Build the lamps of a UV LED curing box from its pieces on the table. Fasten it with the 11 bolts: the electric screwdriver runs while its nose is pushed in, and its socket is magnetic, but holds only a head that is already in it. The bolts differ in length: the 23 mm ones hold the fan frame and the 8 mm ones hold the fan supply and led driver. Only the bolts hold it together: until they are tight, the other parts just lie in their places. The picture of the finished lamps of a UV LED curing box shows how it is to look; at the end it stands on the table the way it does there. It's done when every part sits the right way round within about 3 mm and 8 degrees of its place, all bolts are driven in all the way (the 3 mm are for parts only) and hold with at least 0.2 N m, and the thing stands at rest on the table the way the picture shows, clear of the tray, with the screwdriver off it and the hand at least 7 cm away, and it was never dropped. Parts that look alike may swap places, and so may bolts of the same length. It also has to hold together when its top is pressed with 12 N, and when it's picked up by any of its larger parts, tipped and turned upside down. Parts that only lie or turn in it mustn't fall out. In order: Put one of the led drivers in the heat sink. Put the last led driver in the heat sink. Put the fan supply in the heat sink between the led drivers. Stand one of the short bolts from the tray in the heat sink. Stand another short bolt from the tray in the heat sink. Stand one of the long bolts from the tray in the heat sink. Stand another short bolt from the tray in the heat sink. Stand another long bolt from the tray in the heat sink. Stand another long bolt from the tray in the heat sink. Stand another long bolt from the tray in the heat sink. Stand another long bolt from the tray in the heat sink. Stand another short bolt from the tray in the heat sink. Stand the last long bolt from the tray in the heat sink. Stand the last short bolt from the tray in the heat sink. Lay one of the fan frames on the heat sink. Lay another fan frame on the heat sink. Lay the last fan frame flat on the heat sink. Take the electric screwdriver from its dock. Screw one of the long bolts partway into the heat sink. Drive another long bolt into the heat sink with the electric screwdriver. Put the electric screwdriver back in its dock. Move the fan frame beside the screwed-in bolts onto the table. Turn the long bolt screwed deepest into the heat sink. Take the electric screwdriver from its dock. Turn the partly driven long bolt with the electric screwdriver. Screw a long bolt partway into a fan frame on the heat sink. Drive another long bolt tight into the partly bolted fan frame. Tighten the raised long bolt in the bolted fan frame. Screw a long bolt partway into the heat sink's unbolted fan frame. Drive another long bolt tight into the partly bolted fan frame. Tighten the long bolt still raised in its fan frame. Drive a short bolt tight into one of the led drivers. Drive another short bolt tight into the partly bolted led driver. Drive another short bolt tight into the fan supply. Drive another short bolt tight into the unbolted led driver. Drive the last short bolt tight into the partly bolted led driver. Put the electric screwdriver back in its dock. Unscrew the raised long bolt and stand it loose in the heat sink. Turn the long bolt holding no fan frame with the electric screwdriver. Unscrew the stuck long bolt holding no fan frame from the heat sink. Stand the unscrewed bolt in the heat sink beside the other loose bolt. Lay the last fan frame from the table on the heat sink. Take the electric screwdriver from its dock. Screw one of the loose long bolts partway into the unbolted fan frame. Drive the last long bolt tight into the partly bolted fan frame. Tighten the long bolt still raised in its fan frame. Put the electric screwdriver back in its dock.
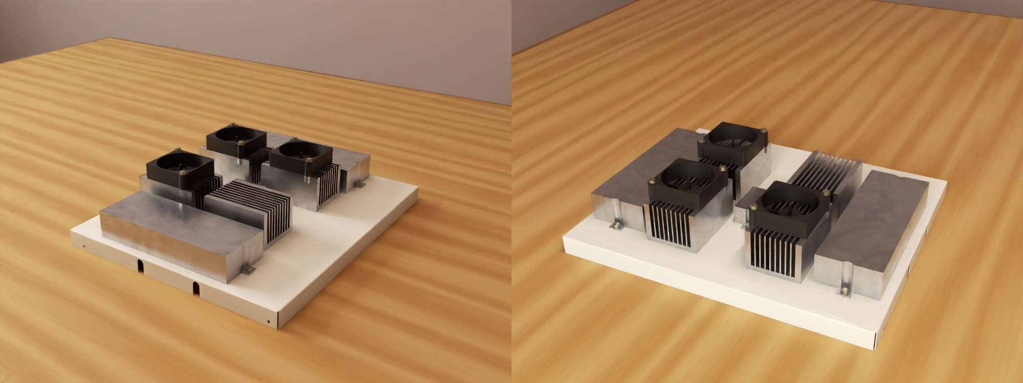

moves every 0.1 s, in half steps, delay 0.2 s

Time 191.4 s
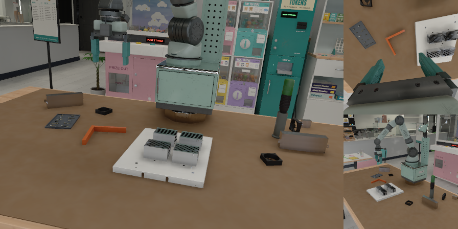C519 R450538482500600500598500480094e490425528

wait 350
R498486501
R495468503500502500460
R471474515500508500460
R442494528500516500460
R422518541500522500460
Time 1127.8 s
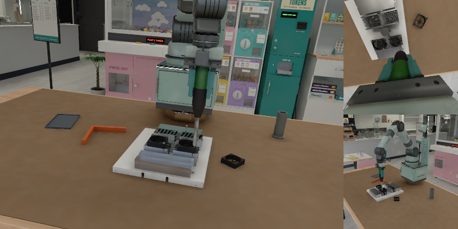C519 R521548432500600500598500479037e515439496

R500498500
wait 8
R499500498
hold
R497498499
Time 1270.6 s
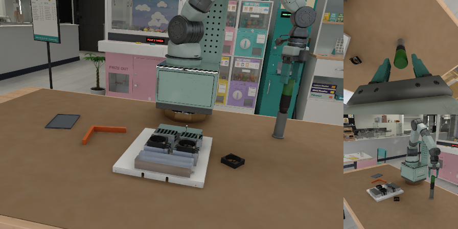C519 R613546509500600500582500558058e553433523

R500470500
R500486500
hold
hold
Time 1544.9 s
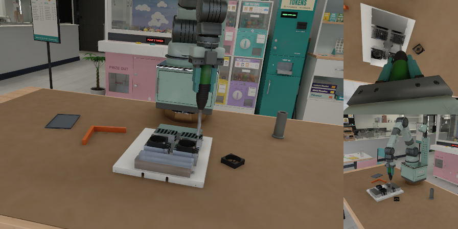C519 R526550457500600500597500523037e517430510

R500496500
R500490500
R500484500
R500480500
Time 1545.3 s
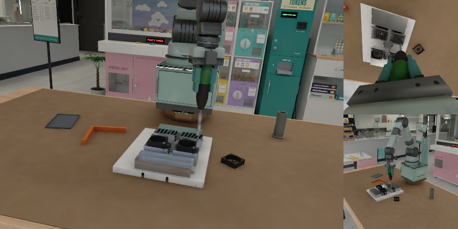C519 R526550457500600500597500523037e517430510

R500482500
R500480500
R500480500
R501486502
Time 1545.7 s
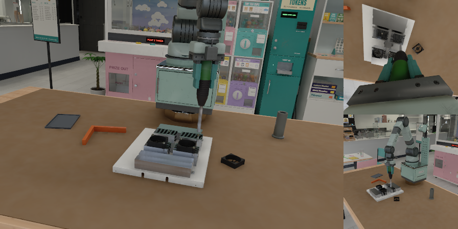C519 R526546457500600500597500523037e517428512

hold
hold
hold
hold
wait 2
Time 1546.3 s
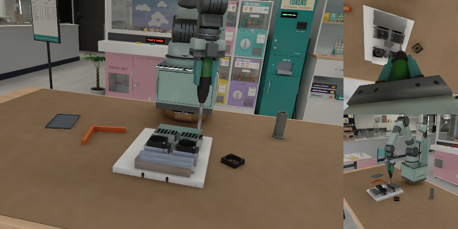C519 R526545457500600500597500523037e517428513

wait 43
R499502498
R499506498
R499510498
R500510500
R500510500
R501510502
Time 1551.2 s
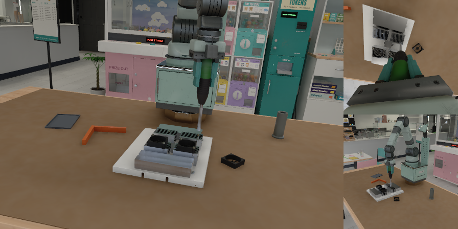C519 R526546456500600500597500523037e517429512

R501510502498498501500
R501510502
R500508500500500500500
R499508498
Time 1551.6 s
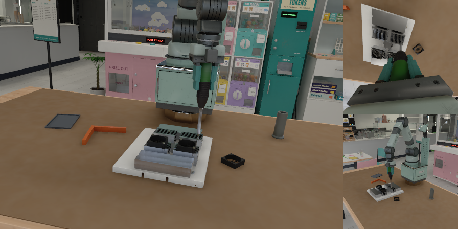C519 R526549457500600500597500524037e517429510

R500498500
hold
hold
hold
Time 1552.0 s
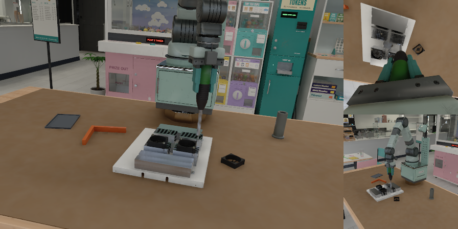C519 R526550457500600500597500523037e517430510

hold
hold
hold
hold
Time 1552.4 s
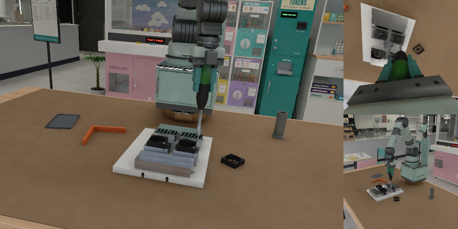C519 R526550457500600500597500523037e517430510

hold
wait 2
R498500501
hold
hold
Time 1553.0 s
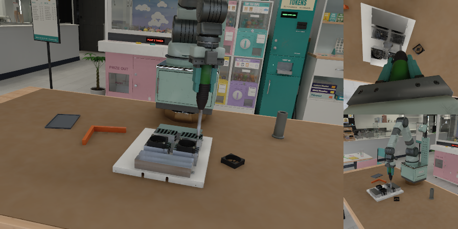C519 R526550457500600500597500523037e517430510

hold
hold
R500500500
R502500499
hold
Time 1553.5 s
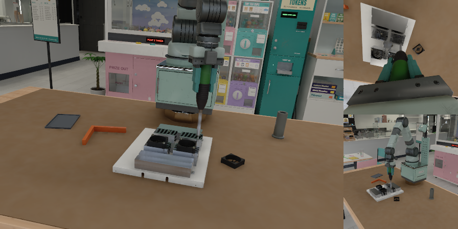C519 R526550457500600499597500523037e517430510

hold
hold
hold
hold
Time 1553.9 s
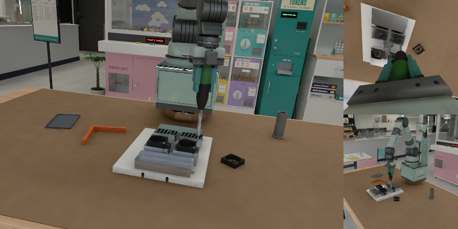C519 R526550457500600500597500523037e517430510

hold
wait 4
R500500500500498500500
hold
R500500500500494500500
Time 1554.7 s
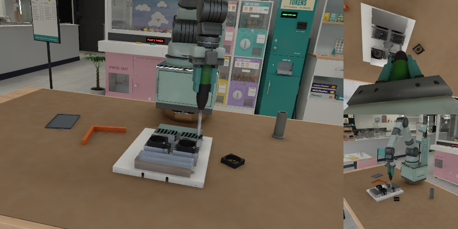C519 R526550457500600500597500524037e517430510

R500502500500492500500
R500502500500490500500
R500500500500490500500
R500500500500488500500
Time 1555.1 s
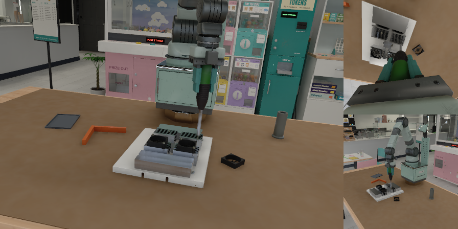C519 R526550457500600500596500529037e517430510

R500502500500488500500
R500502500500488500500
R500500500500486500500
R500500500500486500500
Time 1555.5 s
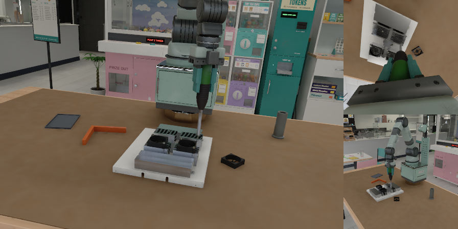C519 R526550457500600500593500536037e516430510

R500502500500488500500
R500502500500488500500
R500500500500488500500
R500500500500488500500
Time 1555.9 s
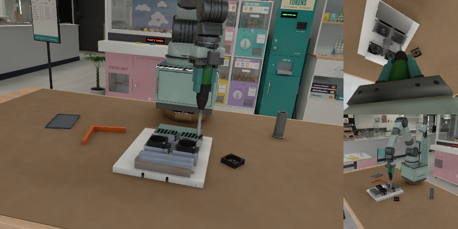C519 R526550457500600500589500545037e515430509

R500502500500488500500
R499502498500486500500
R500500500500486500500
R500500500500488500500
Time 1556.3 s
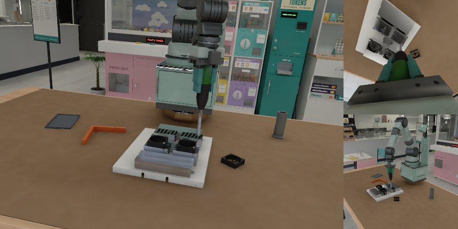C519 R526550457500600500585500553037e515430509

R500502500500488500500
R500502500500488500500
R500500500500488500500
R500500500500488500500
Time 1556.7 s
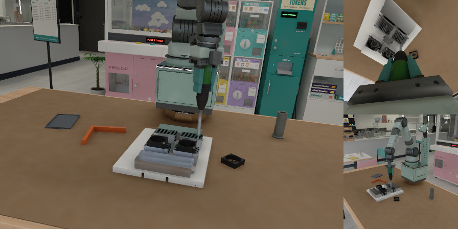C519 R526550457500600500580500560037e514430509

R500502500500486500500
R500500500500486500500
R500500500500488500500
R500502500500488500500
